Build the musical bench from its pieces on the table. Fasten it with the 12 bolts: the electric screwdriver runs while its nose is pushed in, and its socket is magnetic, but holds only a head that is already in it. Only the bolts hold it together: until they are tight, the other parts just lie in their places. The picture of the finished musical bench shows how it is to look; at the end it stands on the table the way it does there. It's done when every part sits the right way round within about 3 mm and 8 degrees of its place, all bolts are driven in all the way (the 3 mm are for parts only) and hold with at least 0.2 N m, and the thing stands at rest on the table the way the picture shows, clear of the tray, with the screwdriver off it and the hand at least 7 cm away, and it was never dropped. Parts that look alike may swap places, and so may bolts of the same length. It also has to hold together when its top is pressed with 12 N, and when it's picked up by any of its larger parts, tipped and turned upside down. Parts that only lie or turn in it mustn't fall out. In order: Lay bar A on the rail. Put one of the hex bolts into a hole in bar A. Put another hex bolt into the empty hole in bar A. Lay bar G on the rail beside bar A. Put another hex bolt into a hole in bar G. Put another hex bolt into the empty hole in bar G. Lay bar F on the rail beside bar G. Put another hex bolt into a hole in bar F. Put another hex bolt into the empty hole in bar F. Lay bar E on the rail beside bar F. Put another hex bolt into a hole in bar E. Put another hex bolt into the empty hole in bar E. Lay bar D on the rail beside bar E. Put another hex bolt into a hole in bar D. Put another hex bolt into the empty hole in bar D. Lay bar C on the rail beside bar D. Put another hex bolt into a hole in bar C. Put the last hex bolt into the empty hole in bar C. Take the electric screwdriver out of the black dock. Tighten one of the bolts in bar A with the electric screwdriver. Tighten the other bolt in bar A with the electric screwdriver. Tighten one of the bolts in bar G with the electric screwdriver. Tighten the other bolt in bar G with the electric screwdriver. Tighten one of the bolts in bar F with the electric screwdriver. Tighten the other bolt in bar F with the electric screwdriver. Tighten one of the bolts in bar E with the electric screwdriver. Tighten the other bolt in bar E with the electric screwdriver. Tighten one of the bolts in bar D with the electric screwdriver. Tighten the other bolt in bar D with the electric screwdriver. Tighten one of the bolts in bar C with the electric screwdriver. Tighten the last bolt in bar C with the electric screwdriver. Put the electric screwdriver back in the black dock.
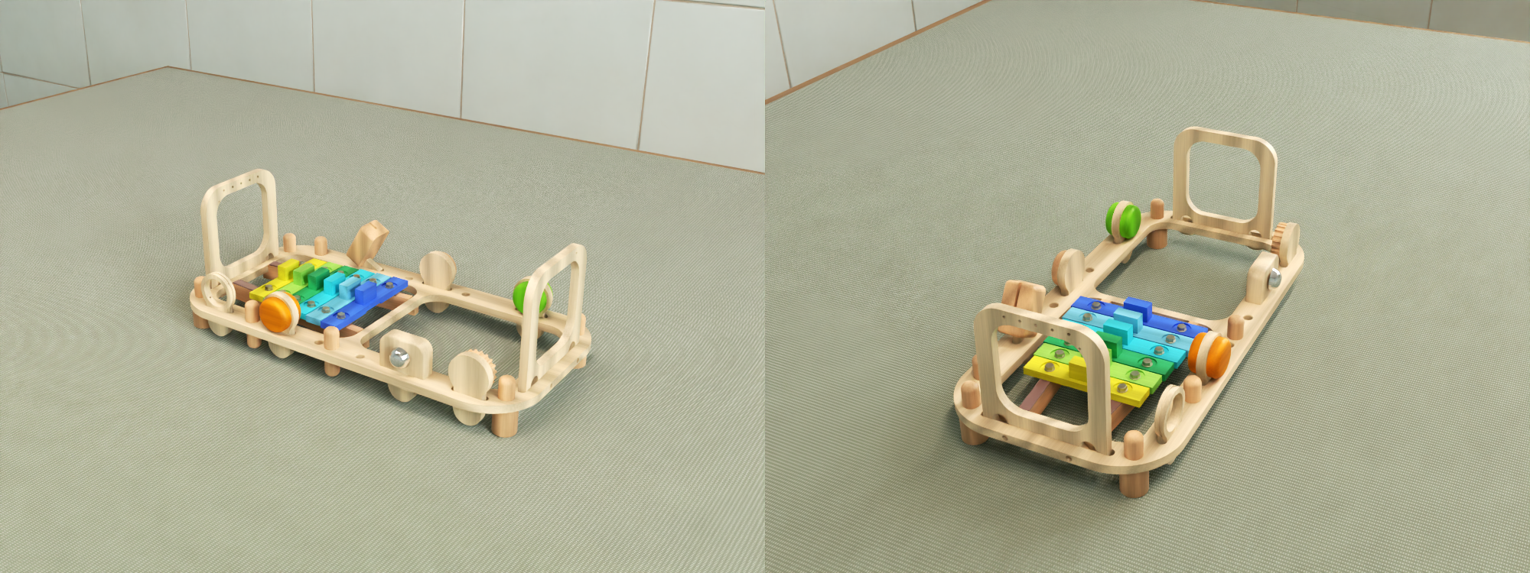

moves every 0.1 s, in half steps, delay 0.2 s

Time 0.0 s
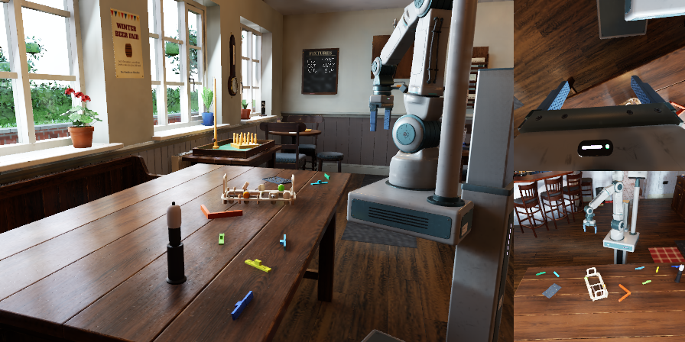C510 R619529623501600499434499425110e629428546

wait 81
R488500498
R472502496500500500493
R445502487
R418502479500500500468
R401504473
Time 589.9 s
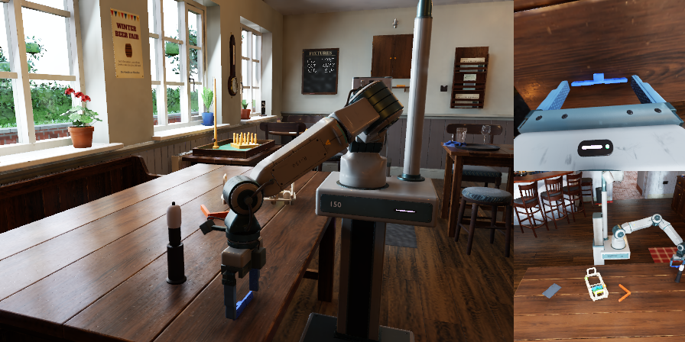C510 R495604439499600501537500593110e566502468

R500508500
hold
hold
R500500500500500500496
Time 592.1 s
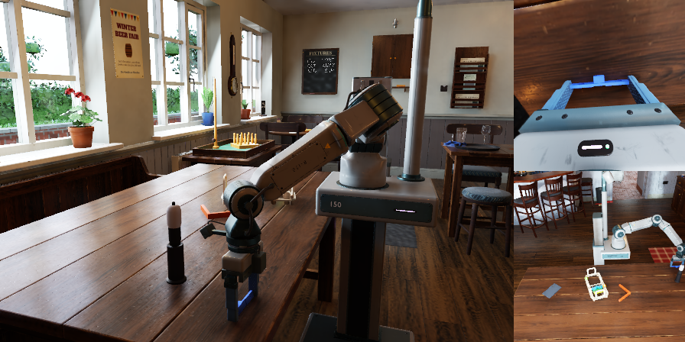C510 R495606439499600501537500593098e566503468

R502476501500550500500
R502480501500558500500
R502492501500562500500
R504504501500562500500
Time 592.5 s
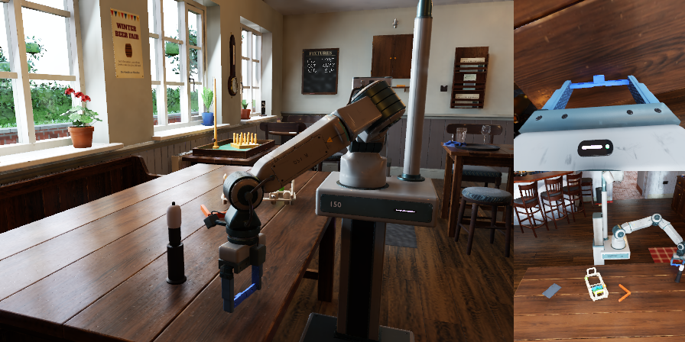C510 R495601439499600501561500580098e568501468

R501512503500560500500
R501514503500558500500
R501514503500552500500
R502512501500544500500
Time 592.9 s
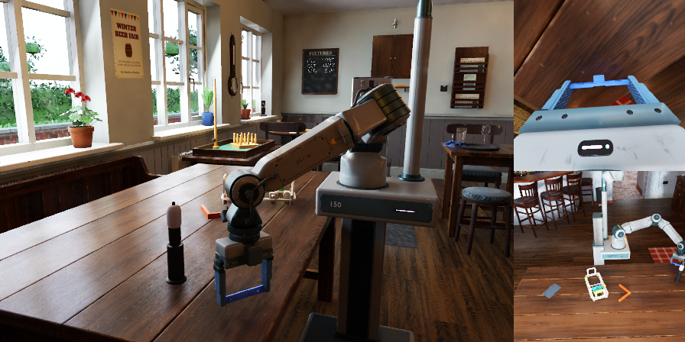C510 R495601439500600501587500550098e570504467

R500510500500532500500
R498508499500520500500
R499508502500510500500
R500508500
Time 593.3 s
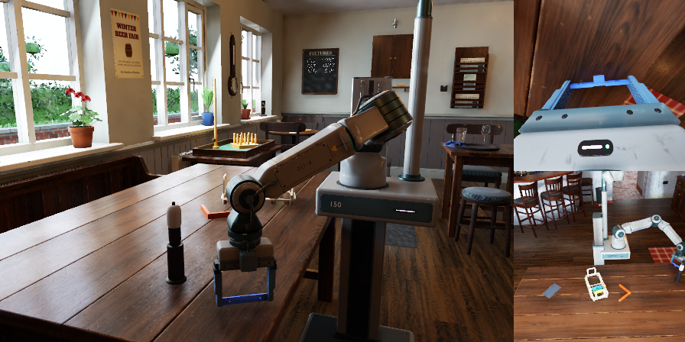C510 R495604439500600501598500517098e570507466

R500508500
R500508500
R500506500
R500504500
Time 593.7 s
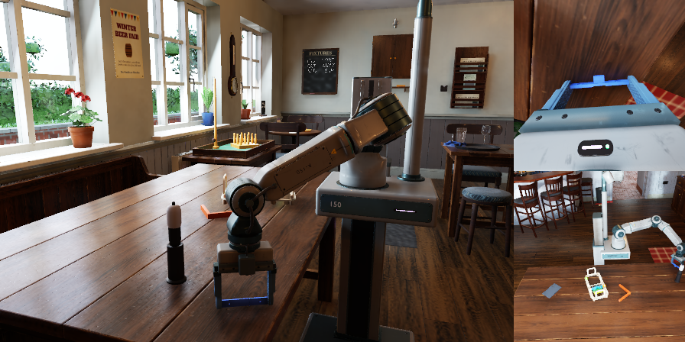C510 R495605439500600501599500515098e570508466

R500502500
R500502500
hold
hold
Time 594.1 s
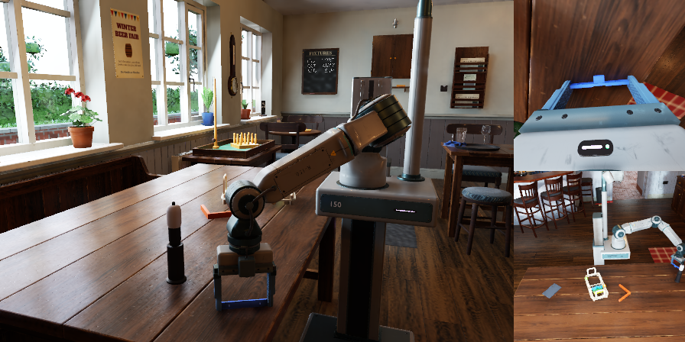C510 R495606439500600501599500515098e570509466

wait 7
R500502500500500500514
hold
hold
hold
R500494500
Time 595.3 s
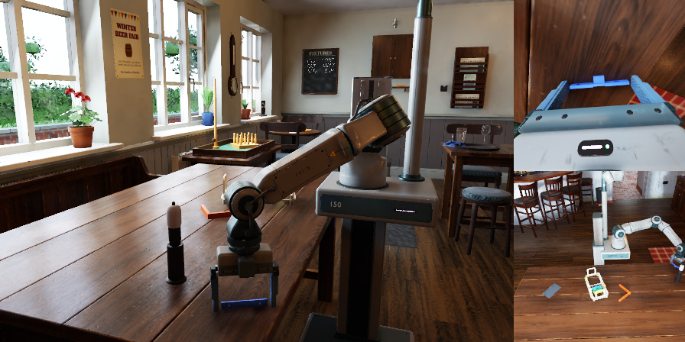C510 R495607439500600501599499515110e570509466

R500484500
R500470500496500499500
R501456498488500498500
R499448497482500497500
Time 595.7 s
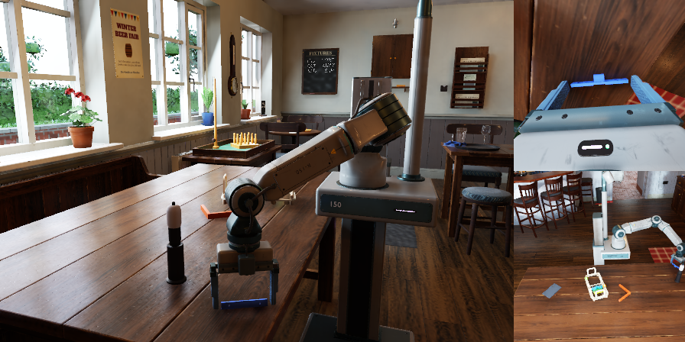C510 R495603439501600500599499515110e570506466

R500456494475500497500
R501470492477500498460
R498484493484500498460
R500492494490500498460
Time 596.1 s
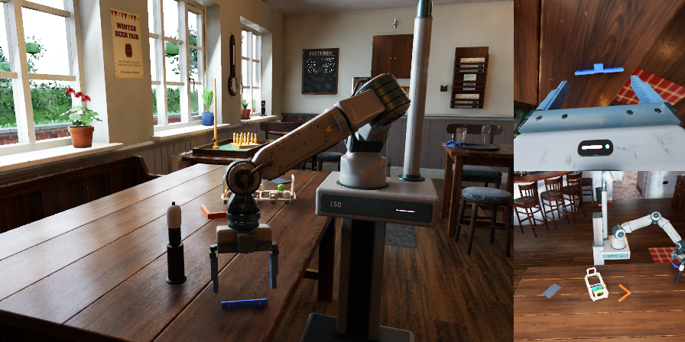C510 R495594437502599485599500515096e569496469

R501498496496500499460
R500500500500500500463
hold
hold
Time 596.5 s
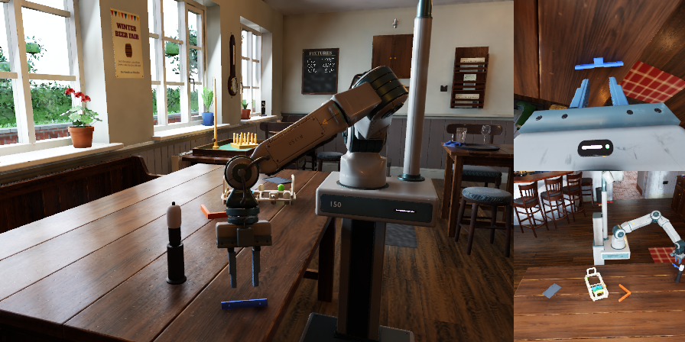C510 R495593436503598481599500515028e569494470

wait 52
R500500500498500499500
R501502503494502498500
R500506506488502498500
R499512508475500497500e479486509
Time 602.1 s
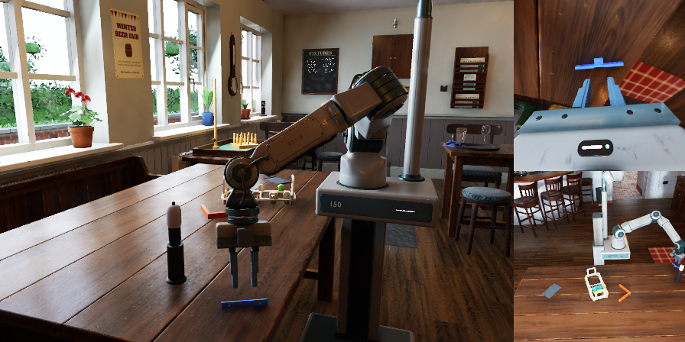C510 R495594437504598479599499514028e568494470

R499514508465498495500
R498514510460500493500
R498512510458500492500
R499512508457500494500
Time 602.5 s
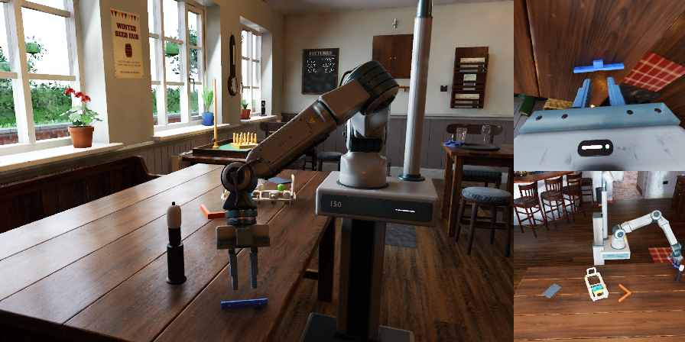C510 R495596438506592461599499515028e564491472

R500512506459500495500
R500512506459500495500e447522514
R500514506462500494500
R502514507468500494500
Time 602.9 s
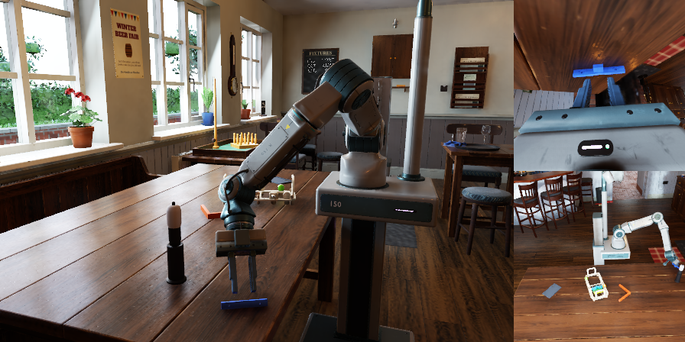C510 R495599439510573433599500515028e549491477

R500512504475500497500
R501510503484500498500
R502510501490500498500
R500508500
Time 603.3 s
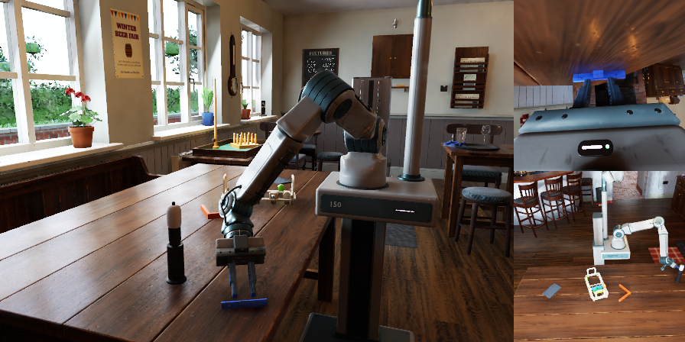C510 R495601440512559420599500515028e541497479

R500508500498498499500
R500508500
R499508502500500500500
R499506502
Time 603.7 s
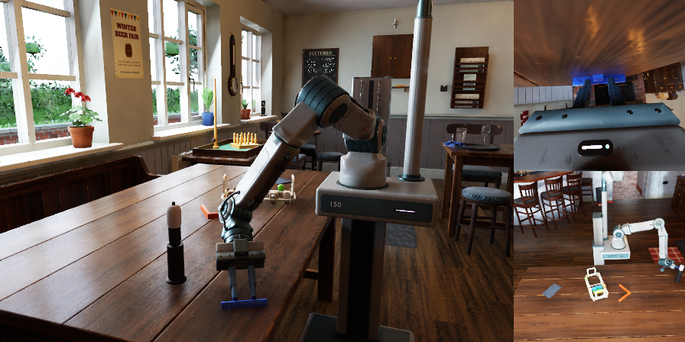C510 R495603440513557419599500515028e539499480

R500504500500500500496
R500502500
R500502500500500500496
hold
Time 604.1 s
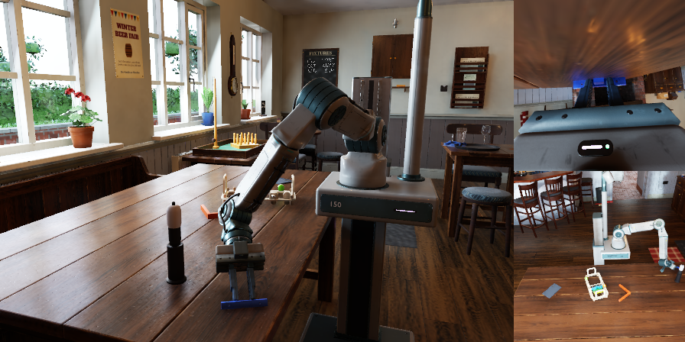C510 R495604440513557419599500515024e539500480

R500500500500500500496
hold
R500500500500500500496
hold
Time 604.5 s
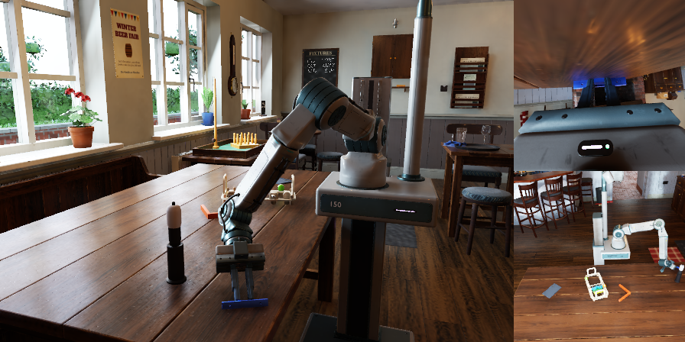C510 R495604440513557419599500515017e539500480

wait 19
R500496500
R500484500
R498464506
R493436523
R489416541500498500500e509438521
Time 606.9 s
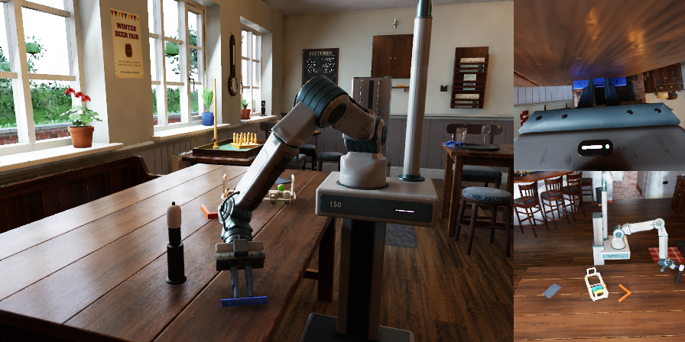C510 R495602440513557419599500515017e539499480

R483416556502490501500
R482424564508480501500
R475430570520474503500
R472434573529468509500
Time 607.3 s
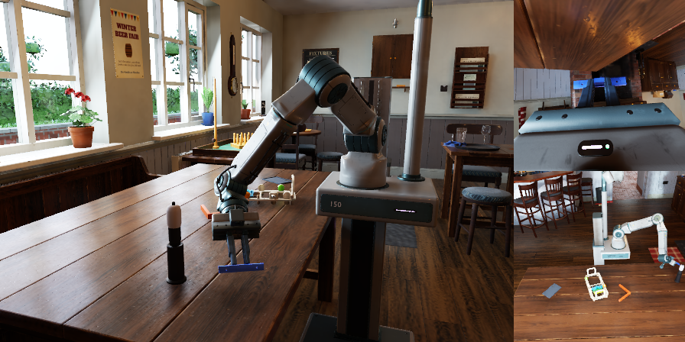C510 R493585450516558420598500520017e541487484

R472444573540466513500e517474506
R473454571547466518500
R476462562549466523500
R480468557547468527500
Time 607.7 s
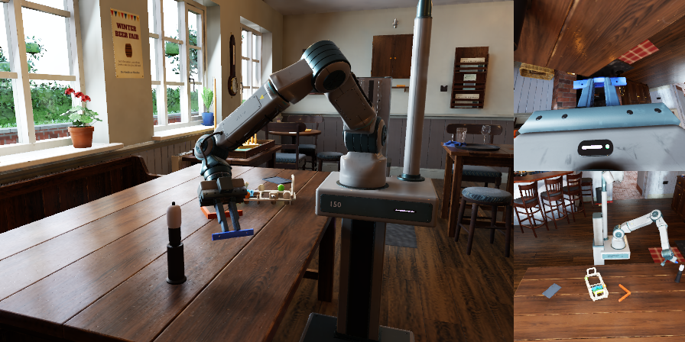C510 R486571467527579445590500544017e543477488

R480472557546468531500
R479474560543468534500
R478476562540466535500e554506471
R477480566538464534500
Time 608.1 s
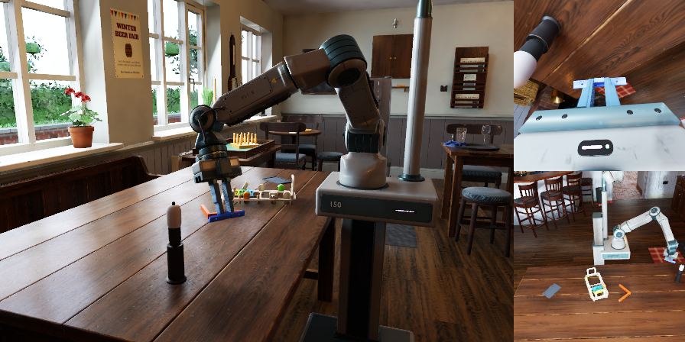C510 R482565481517596479577500563017e553475484

R476482574534458535500
R472482588526454532500
R470482595517452528500
R466486598512450524500
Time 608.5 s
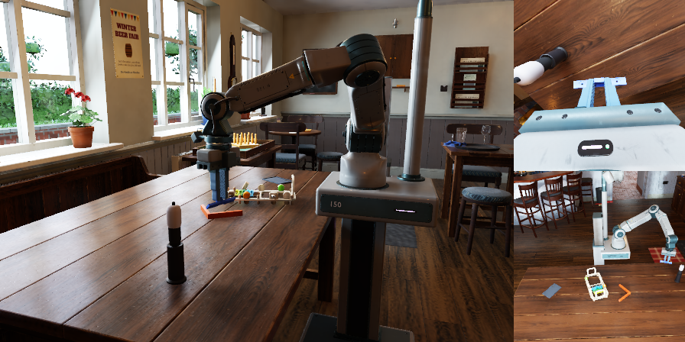C510 R477561494497600502559500581017e561476481

R466490598509452521500
R466496598507458516500
R468506595504464512500
R471514585503470510500
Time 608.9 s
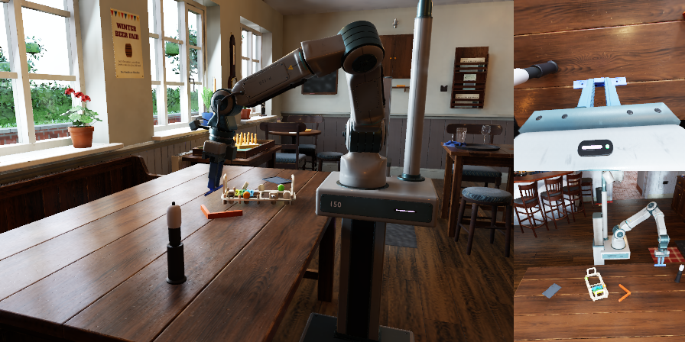C510 R469559518478597506524500597017e558466489

R481522566502478505500
R490526543501484503500
R494526521
R496518509500496500500
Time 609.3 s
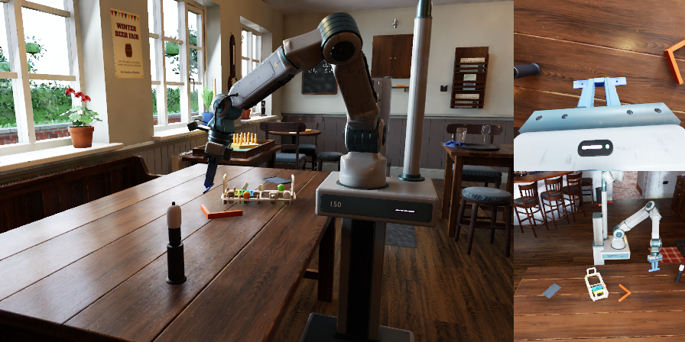C510 R465562532473596503508499600017e551461497

R500510500
hold
hold
hold
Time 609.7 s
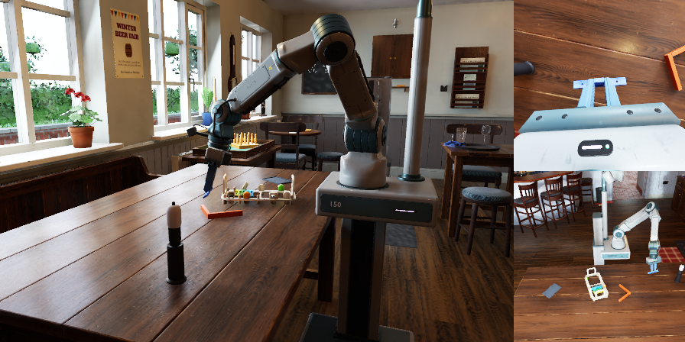C510 R464566534473596502505499600017e547462499

hold
B497500500
B490500500
B480500500
B471500499
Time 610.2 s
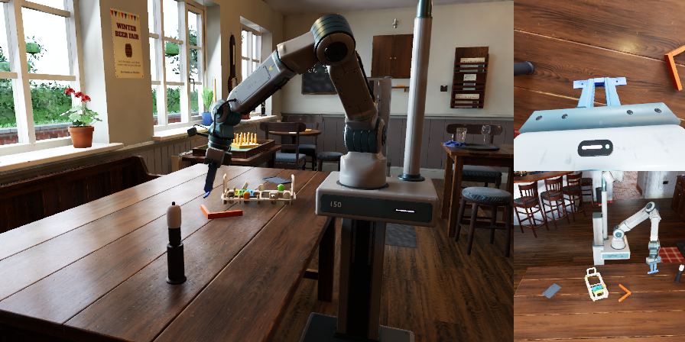C510 R465566534473596502505499600017e547462499

R500498504 B463500499
B456500499
B449500499
R501500503 B443500499
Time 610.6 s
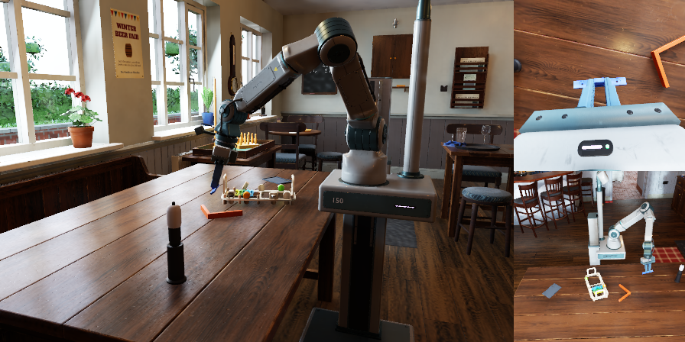C510 R470566549473596502505499600017e553462515

B438500499
B434500499
B431500499
B429500499
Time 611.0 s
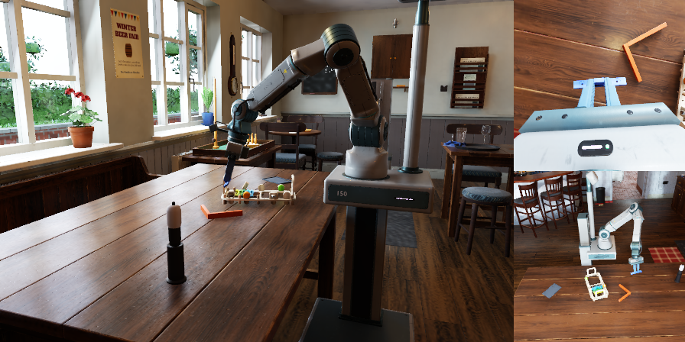C510 R477566571473596502505499600017e559462533

B428500499
B429500499
B431500499
B433500499
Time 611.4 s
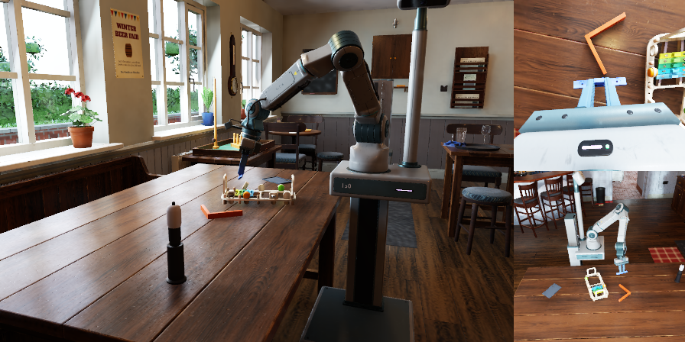C510 R489566603473596502506499600017e572462568

B437500499
B442500499
B448500499
B454500499
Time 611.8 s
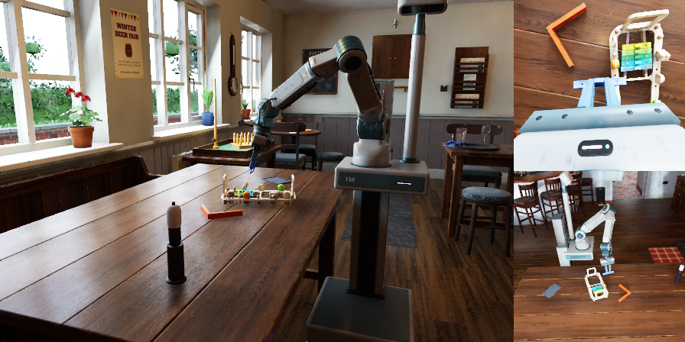C510 R499566629473596502506499600017e581462594

R501500498 B461500500
B469500500
R499500497 B478500500
R499500497 B488500500
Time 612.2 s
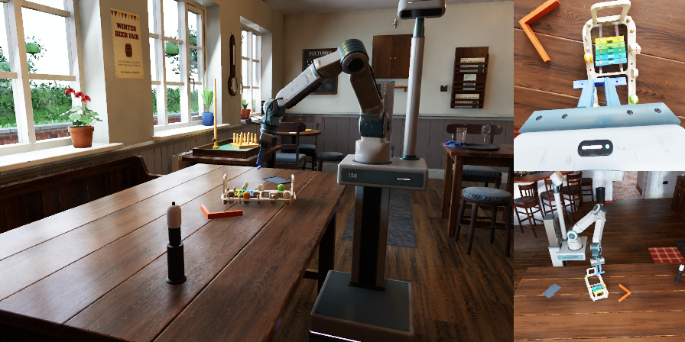C510 R505566645473596502506500600017e587462610

hold
hold
hold
hold
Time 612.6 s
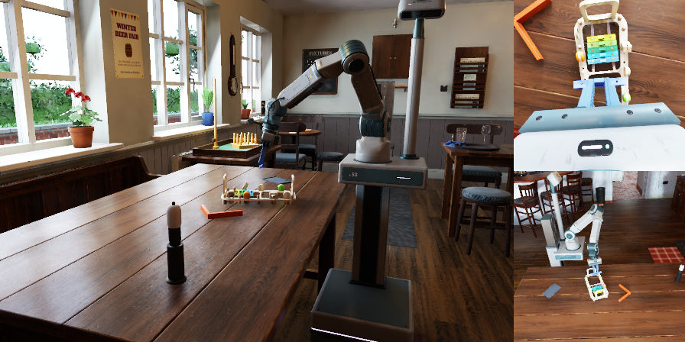C510 R506566648473596502506499600017e588462613

hold
hold
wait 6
R502506501500500504500
R504520500500500511500
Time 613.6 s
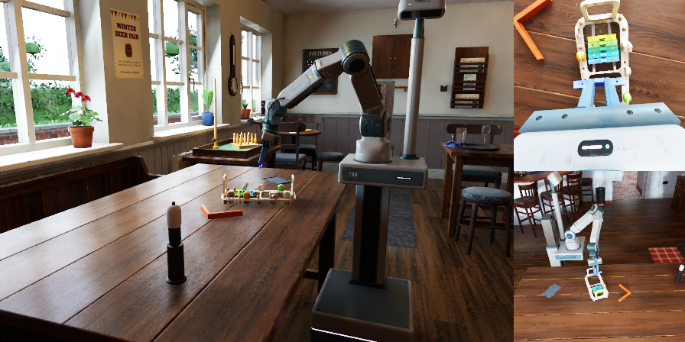C510 R506566648473596502506499600017e588462612

R505528498500500517500
R506526500501500520500
R506524500500498522500
R508524501500498522500e496472537
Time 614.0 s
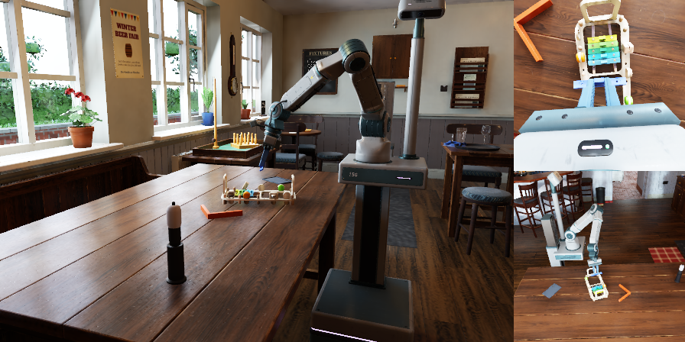C510 R506569647467594502506500600017e588460614

R510524502502500522500
R514528503502500522500
R513534501502500529500
R506534500502500535500
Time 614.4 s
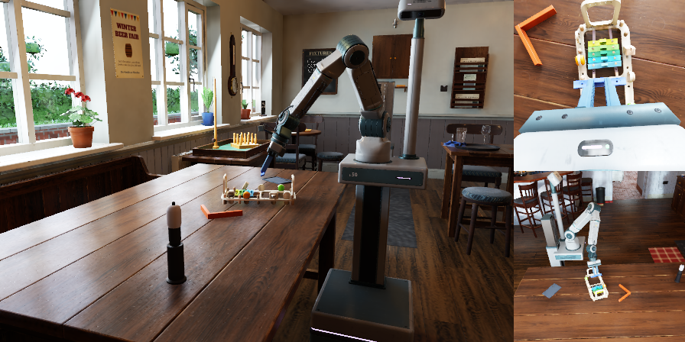C510 R507575648452588503505500600017e588456618

R500532500503500536500
R497536501502500535500
R497534503502498529500
R497526503502498518500
